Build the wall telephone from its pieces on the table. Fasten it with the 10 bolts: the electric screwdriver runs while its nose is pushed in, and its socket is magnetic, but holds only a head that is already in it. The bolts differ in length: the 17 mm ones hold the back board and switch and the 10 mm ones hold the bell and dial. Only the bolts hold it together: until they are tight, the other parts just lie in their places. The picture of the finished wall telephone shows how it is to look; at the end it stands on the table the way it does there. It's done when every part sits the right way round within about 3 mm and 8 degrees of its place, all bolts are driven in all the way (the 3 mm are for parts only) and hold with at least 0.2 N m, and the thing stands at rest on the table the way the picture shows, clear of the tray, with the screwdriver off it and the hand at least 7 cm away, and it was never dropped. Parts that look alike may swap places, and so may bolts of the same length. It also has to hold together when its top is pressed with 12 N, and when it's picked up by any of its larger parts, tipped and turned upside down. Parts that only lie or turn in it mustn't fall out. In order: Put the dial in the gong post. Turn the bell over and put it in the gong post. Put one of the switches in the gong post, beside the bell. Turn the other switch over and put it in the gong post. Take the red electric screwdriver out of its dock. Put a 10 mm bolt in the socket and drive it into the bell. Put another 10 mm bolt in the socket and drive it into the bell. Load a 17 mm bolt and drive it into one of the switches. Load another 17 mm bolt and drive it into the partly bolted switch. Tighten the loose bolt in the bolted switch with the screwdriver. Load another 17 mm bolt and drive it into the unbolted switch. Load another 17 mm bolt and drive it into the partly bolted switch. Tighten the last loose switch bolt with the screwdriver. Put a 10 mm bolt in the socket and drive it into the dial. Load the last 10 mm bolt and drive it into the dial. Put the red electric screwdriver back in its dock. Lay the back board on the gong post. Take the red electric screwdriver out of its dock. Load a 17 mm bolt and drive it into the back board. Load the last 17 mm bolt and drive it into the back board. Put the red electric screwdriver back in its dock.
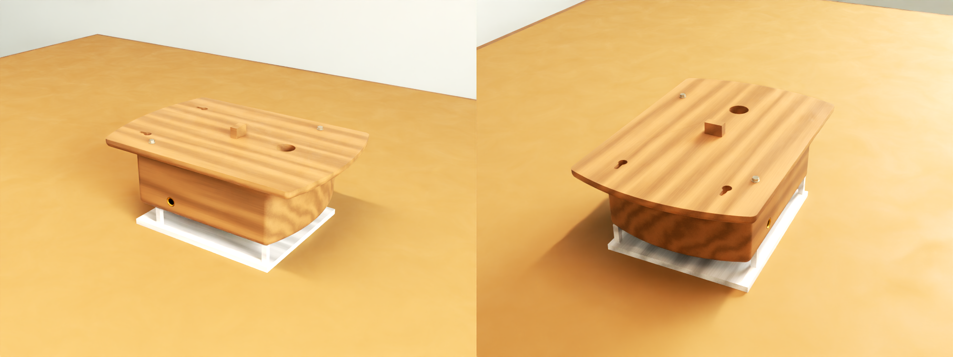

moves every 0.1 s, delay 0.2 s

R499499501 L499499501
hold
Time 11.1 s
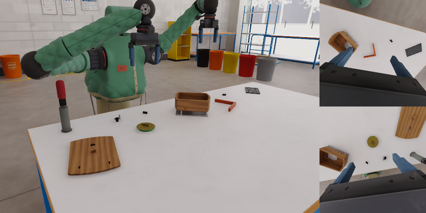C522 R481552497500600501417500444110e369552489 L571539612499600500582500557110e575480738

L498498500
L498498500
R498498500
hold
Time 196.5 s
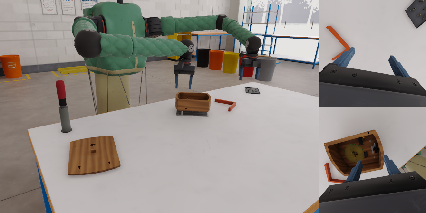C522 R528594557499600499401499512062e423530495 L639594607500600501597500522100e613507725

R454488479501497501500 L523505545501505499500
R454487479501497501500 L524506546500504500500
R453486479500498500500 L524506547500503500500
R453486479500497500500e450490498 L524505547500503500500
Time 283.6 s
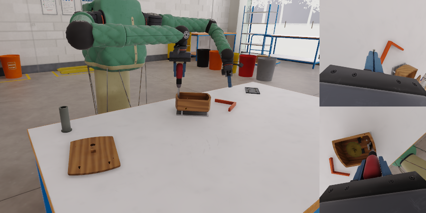C522 R524578558500600500400500509035e417521493 L612608612506586450465455418002e600516758

L455490471488528488500
R499502501 L456490471487527487500
L454491471487526487500
L454490472486526487500e512506472
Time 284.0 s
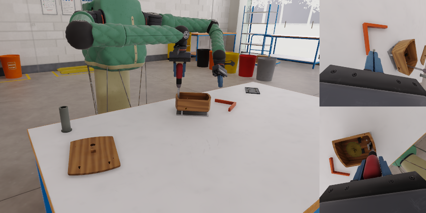C522 R524578558500600501400500509035e416521493 L592604599497576436427454450002e603517752

L454490473485525486500
L455490472485524486500
L454492473485524487500e512507464
L453491473483524487500
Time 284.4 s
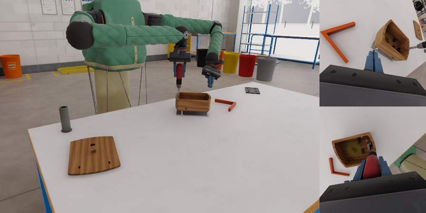C522 R524579558500600500400500509035e417521493 L572600586484564425406467492002e607520742

R499502501 L458493476484521488500e511506462
R499503501 L463499480487517490500
L475505486491511493500
L484509492494506496500
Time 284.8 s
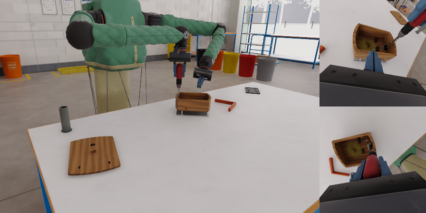C522 R524579558500600500400500509035e417522493 L553598574468550420406489532002e612523728

L492511497497503498500
L496509500
L498506501
L497503501
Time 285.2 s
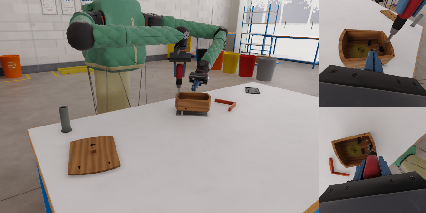C522 R524579558500600500400500509035e417522493 L546601570462545420410500543002e613528721

hold
hold
R499502500
hold
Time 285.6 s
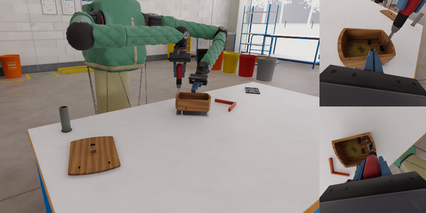C522 R524579558500600500400500509035e417522493 L546603570462545419410500543002e613530721

hold
hold
hold
hold
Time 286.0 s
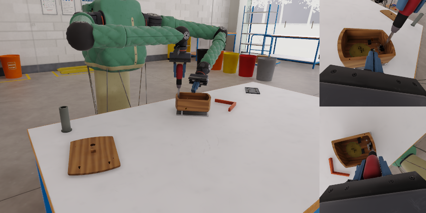C522 R524579558500600500400500509035e417522493 L546603570462545419410500543002e613530721

hold
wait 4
R499500500
R499497500
R499494500
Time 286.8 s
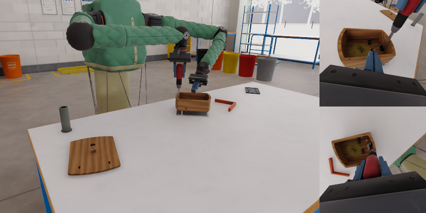C522 R524579558500600500400500509035e417522493 L546603570462545419410500543002e613530721

R499491501
R500486501
R501485501
R502488500
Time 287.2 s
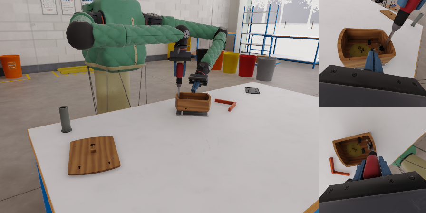C522 R524577558500600500400500509035e417521493 L546603570461545419410500543002e613530721

R502490500
hold
hold
hold
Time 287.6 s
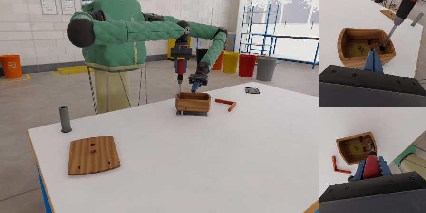C522 R525572558500600501400500509035e418519493 L546603570462545419410500543002e613530721

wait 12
R499497500
R499494500
R498489500
R498480500
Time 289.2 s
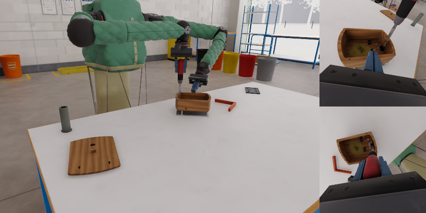C522 R525572558500600501400500509035e418519493 L546603570462545419410500543002e613530721

R499471500
R499462501
R499456501e504477501
R498454500 L498498500
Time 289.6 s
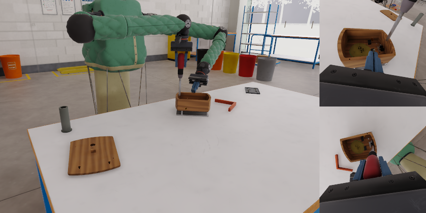C522 R525563558500600501400500509035e418515493 L546603570462545419410500543002e613530721

R498455500 L498494501500500499500
R501458504 L499488503496501498500
R507463510500501500500 L501483507491501496500
R510475514 L503484508489501495500
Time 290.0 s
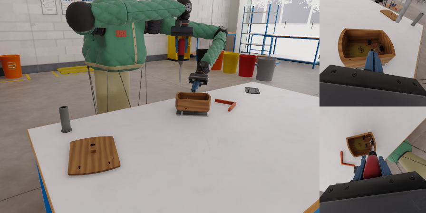C522 R525544558500600501400500509035e418504493 L546601570462545419410501543002e613529721

R512488514500501500500 L503489507490501496500
R512494512 L502492506490502496500
R511495511500501499500 L501493506490502496500
R511495512500502499500 L501492506490501496500
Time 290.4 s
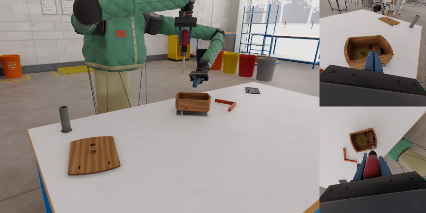C522 R531535563500600501401500511035e425498496 L548596573463535414411514544002e610532730

R513497515 L501492507490501495500
R515498517500501500500 L502492508489502495500
R516499518500502500500 L503492508489502495500
R516499517 L503492508489501495500
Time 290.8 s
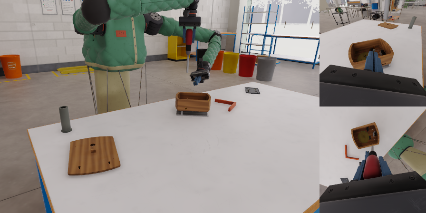C522 R537535569500600501401500513035e433497498 L550593576463525411414527544002e607538738

R519501519500502499500e527499513 L502490508489501496500e497502507
R523503523500503499500 L502487508489502496500
R520505520 L501487505492501496500
R513507514500501500500 L500490503496500498500
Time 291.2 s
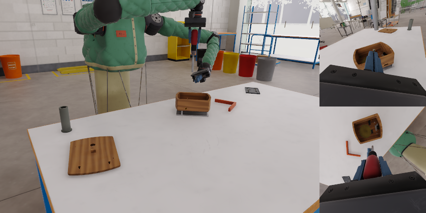C522 R546536578500600501401500516035e443496503 L552589580461513409418540540002e604540744

R505506507 L498493501
R499504502 L497497500
hold
hold
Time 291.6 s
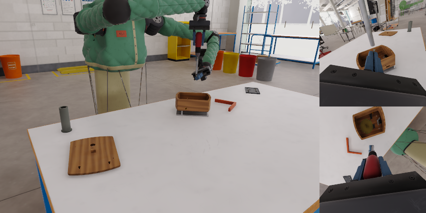C522 R551539583500600501402500518035e451497507 L552586581461509408419545538002e603538746

hold
R499498501
hold
hold
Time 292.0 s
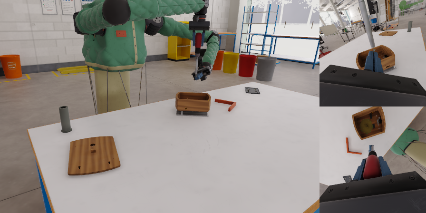C522 R551540583500600501402500518035e451498507 L552586581461509408419544538002e603538746

hold
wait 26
L498497501
L497496501
L497495501
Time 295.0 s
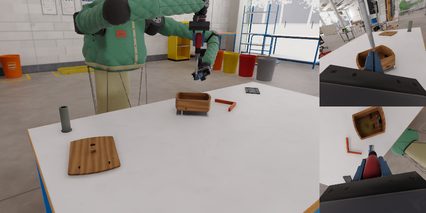C522 R551540583500600501402500518035e451498507 L552586581461509408419544538002e603538746

L497494501499501501500
L498494500
L499495500
L499496499
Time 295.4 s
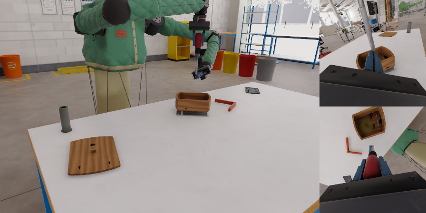C522 R551540583500600501402500518035e451498507 L552585581460508409419544539002e604537746

L499497499
L499498500502500504500
L499498501504499508500
L497498501506499513500
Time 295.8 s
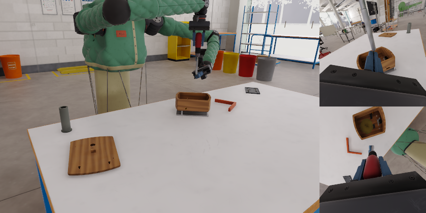C522 R551540583501600501402501518035e451497507 L552584581460508409419543539002e604537746

L495498502508500517500
L495498502509500518500
R498499501500499500500 L495498502508500517500
R498499501500488500500 L496498501507500514500
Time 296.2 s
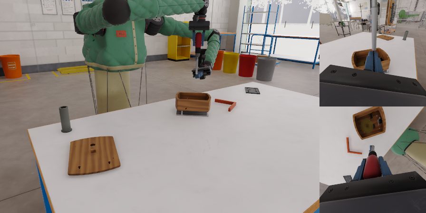C522 R551540583501600501402501518035e450497507 L552584581459509409412521542002e604535745

R498499500500476500500 L496497501505500511500
R498499500500468500500 L497497501502500506500
R498499500500463500500
R498499500500461500500
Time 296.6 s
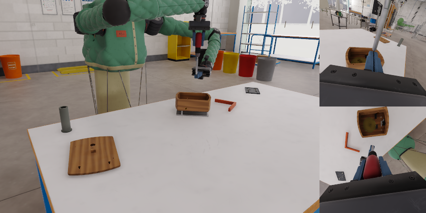C522 R551540583501600501400501493035e451498507 L551584581457509410410499543001e605533744

R498499500500461500500
R498499500500460500500
R498499500500462500500
R498499500500464500500
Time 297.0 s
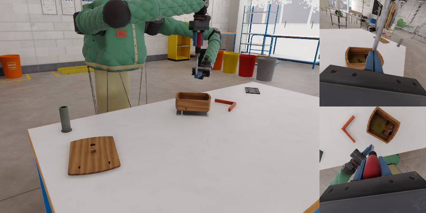C522 R550540582500600501421501439035e451501507 L551584581457509410410498543002e605533744

R498499500500470500500
hold
R498499501500502500500
R498499501500506500500
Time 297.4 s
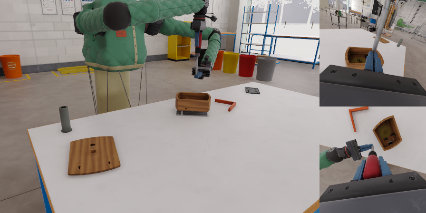C522 R550540581499600501459501409035e451503507 L551584581457509410410499543002e605533744

L498498501500500500500
hold
hold
hold
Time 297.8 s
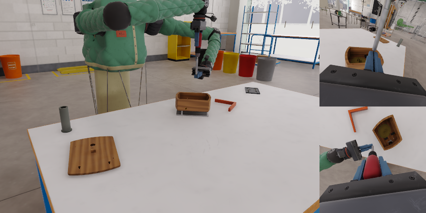C522 R550540581499600501454501411035e451503507 L551584582457509410410498543002e605532744

hold
R498499500500502500500
R498499501500513500500
R499499501499525500500
R499499501499533500500
R499499500500537500500 L499498500
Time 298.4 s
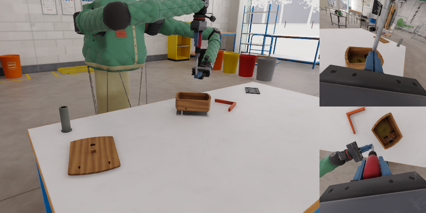C522 R550540582499600501443501418035e451503507 L551584582457509410410498543001e605532744

R499499500500538499500
R498498500499539500500 L498498500
R498498501499539500500
R499497501499538500500e503494502
